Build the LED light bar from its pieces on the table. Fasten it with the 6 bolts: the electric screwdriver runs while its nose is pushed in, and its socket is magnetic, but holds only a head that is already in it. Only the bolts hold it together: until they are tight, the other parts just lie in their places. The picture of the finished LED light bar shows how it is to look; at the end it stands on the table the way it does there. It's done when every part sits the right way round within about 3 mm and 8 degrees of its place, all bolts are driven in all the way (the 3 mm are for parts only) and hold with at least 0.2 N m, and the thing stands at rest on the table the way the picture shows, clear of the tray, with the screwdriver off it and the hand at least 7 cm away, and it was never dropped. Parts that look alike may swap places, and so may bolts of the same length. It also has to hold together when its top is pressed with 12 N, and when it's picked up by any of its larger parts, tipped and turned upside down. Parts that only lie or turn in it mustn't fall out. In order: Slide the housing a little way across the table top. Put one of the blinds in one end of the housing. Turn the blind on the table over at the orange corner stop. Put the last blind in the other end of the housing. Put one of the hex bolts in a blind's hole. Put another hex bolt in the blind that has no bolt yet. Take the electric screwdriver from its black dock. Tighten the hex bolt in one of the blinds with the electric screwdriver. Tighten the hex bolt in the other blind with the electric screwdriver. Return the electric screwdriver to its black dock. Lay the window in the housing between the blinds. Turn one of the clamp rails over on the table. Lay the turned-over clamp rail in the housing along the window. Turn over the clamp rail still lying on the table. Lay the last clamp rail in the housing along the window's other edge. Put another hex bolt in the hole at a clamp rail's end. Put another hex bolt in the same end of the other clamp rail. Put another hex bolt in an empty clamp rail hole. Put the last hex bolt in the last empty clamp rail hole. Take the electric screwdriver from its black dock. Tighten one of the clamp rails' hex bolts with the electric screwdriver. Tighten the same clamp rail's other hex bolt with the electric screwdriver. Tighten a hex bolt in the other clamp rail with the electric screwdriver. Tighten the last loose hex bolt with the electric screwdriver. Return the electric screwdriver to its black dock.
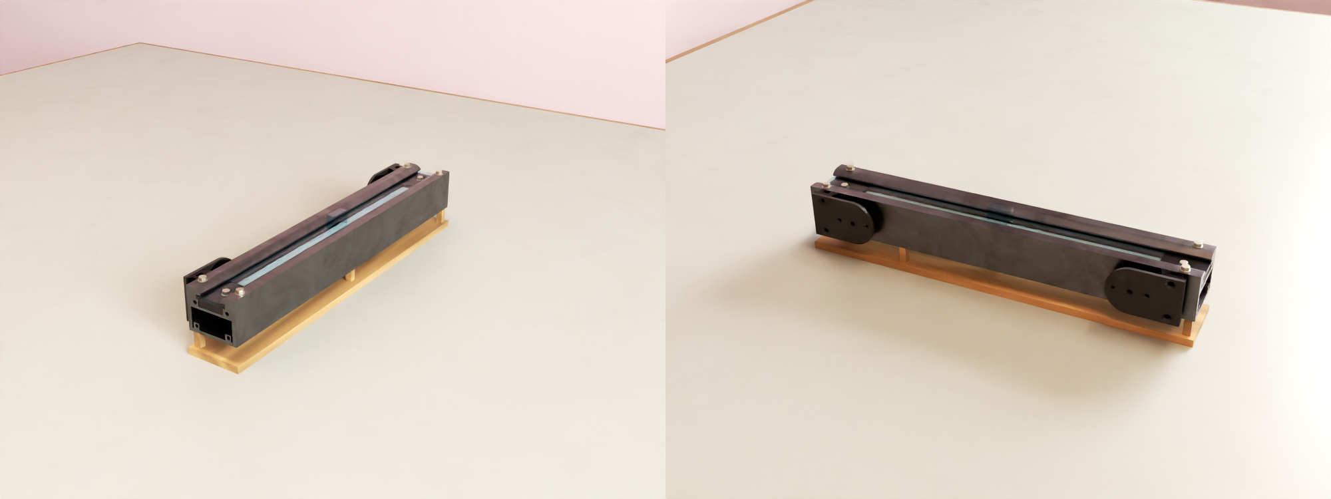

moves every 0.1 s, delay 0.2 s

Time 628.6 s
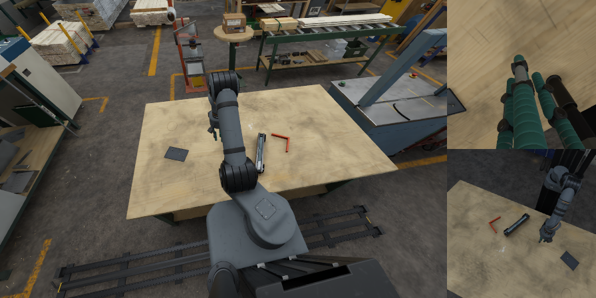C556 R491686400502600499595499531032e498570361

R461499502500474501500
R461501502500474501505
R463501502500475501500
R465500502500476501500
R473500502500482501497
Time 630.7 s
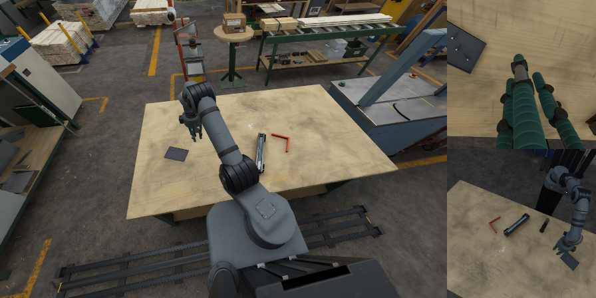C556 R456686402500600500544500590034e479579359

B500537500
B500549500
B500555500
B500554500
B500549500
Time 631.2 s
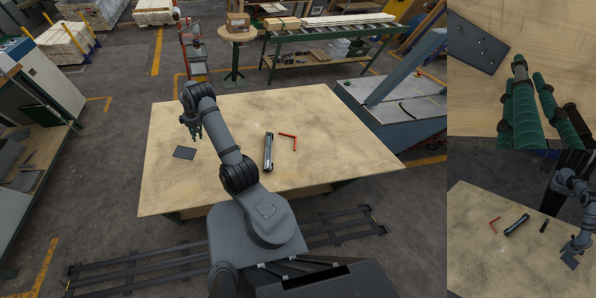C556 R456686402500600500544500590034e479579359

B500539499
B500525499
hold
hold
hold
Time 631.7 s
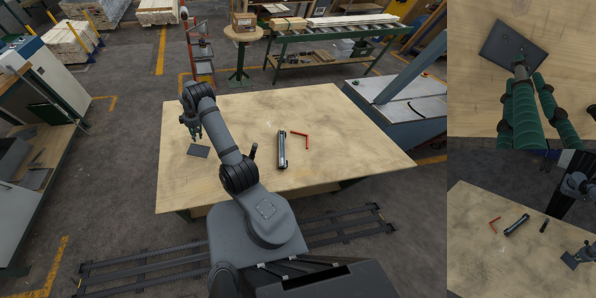C556 R457686402501600500544500590034e481578359

hold
hold
hold
hold
hold
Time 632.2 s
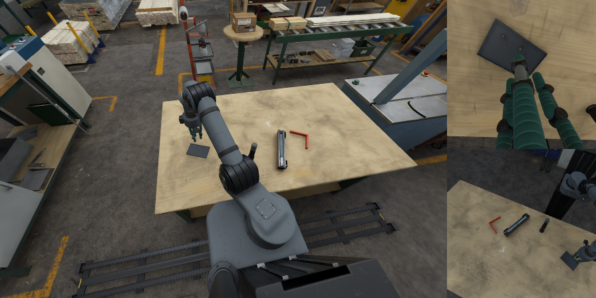C556 R456686402500600500544500590034e480578359

hold
hold
hold
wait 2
R500502500
R500508500
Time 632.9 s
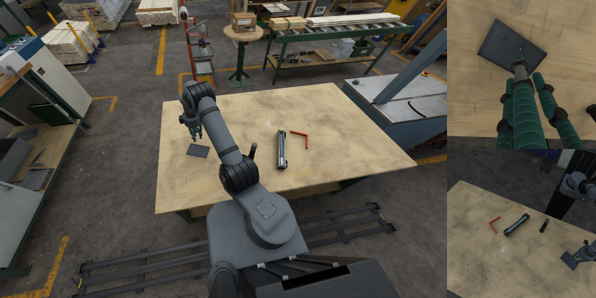C556 R456686402500600500544500590034e479579359

R500515501
R499522500
R500526499
R500527500
R501526501
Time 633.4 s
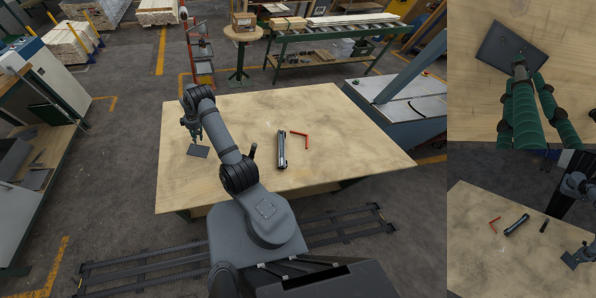C556 R456692402500600500544500590034e479583360

R501526500
R500525500
R499520500
R500513501
R500506501
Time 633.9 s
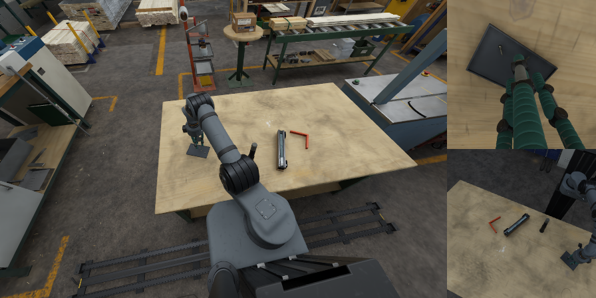C556 R456707401500600499544500590034e477593363

hold
hold
hold
hold
hold
hold
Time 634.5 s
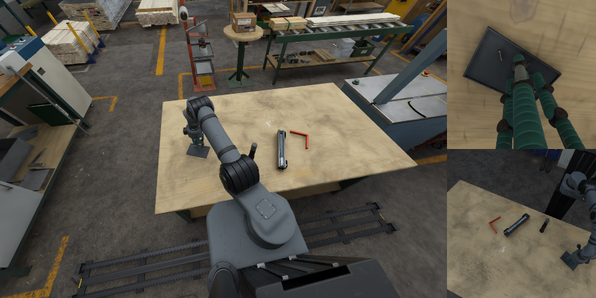C556 R456710402500600500544500590034e477596364

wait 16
R500500500500500500483
R500502499500499500500
R500504499
R501504499500498500500
R501503500
R501504500
R500505501
R500505501
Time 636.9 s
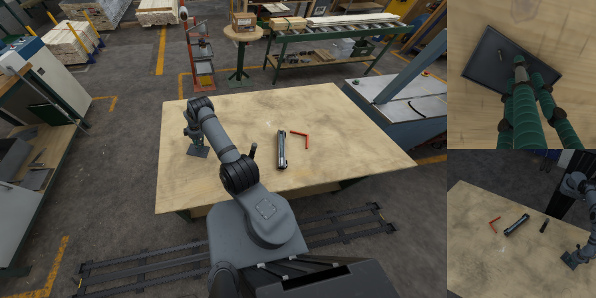C556 R457711401500600500542500591031e477597364

R500505500
R500504500
R500503500
hold
R500501500
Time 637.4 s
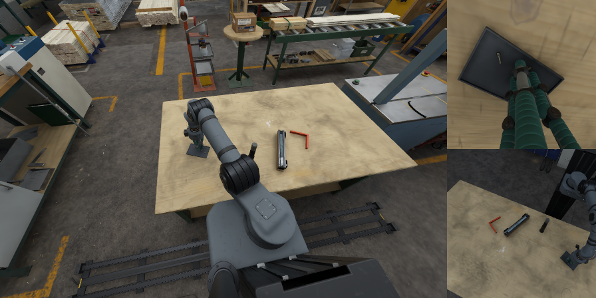C556 R457714402500600500542500591017e477599364

R500502500
hold
R500502500
R500500500
hold
hold
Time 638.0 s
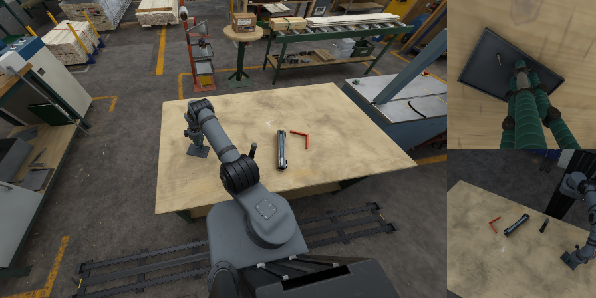C556 R457715402500600500542500591017e477600365

hold
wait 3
R500500499
R500500497
R500500496
hold
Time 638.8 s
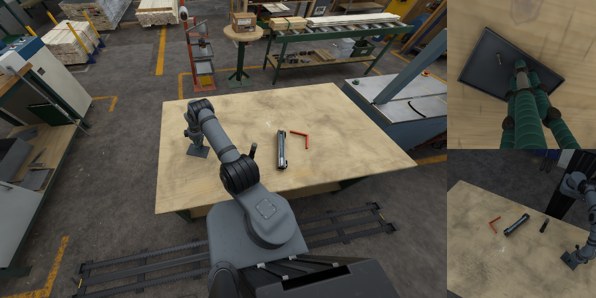C556 R457715401500600500542500591017e477600364

hold
R500499500499499500492
hold
R500500501500500500500
hold
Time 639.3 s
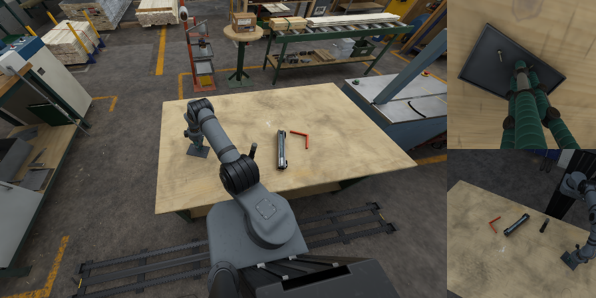C556 R457715400500600499541501591011e477599364

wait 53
R500499500
R500493500
R501483500
R503471500500499500500
R507464500500497498500
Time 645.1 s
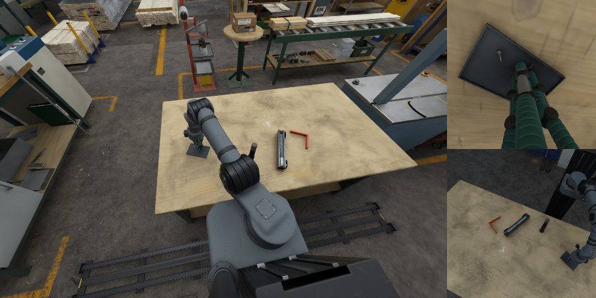C556 R457713400500600499541500591010e477598364

R521467504501490495500
R536476507502483491500
R547486510501480488500
R550493510501478487500
R551496509500477487500
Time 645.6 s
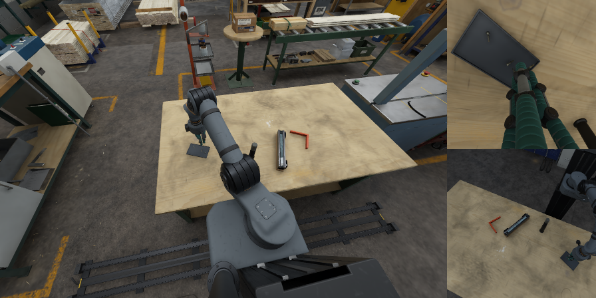C556 R466698402506600502528496596010e481584362

R550496508499478486500
R551496510498478485500
R553496511498478485500
R552495511497479485500
R551494510496479484500
